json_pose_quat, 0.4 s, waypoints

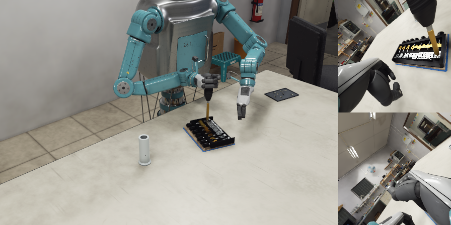R 478 -153 216, 86 50 11, 49 -87 7, 0, tips 37 64 102, 19 34 73, 5 33 72. L 540 -101 54, 0 0 -100, -59 81 0, 3, tips 18 -34 107, 18 -60 108, 6 -43 74. Base. Camera 1350 -1232 823, -65 58 -48, 67 75 0
{"right": {"position": [0.478, -0.153, 0.216], "rotation": [0.166, -0.637, -0.196, -0.726], "gripper": 0.000, "thumb": [0.037, 0.064, 0.102], "index": [0.019, 0.034, 0.073], "middle": [0.005, 0.033, 0.072]}, "left": {"position": [0.540, -0.101, 0.054], "rotation": [0.000, -0.309, 0.951, -0.001], "gripper": 0.003, "thumb": [0.018, -0.034, 0.107], "index": [0.018, -0.060, 0.108], "middle": [0.006, -0.043, 0.074]}, "base": [0.000, 0.000, 0.000]}

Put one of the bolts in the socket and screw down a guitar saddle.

{"right": {"position": [0.478, -0.153, 0.218], "rotation": [0.166, -0.637, -0.197, -0.727], "thumb": [0.034, 0.066, 0.102], "index": [0.022, 0.044, 0.056], "middle": [0.006, 0.044, 0.057]}, "left": {"gripper": 0.002, "thumb": [0.018, -0.035, 0.106], "middle": [0.007, -0.043, 0.074]}}
